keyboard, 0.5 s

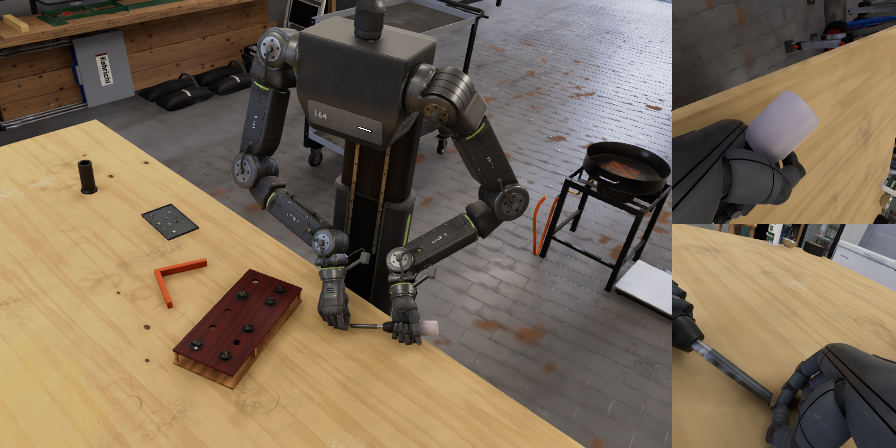R 105 1030 1060, 36 93 -9, -25 0 -97, 0, tips 15 32 90, 17 43 92, 5 37 56, -8 35 50, -18 34 45. L 238 976 970, -21 -12 -97, -36 -91 19, 0, tips 30 -53 87, 17 -30 59, 5 -29 59, -7 -25 56, -18 -24 54. Base. Camera 1787, 4 57 82, 100 -8 0

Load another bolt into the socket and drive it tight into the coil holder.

R> middle 0 1 -1 ring 0 1 -1 L> a7 f1 w2 little 0 0 -1
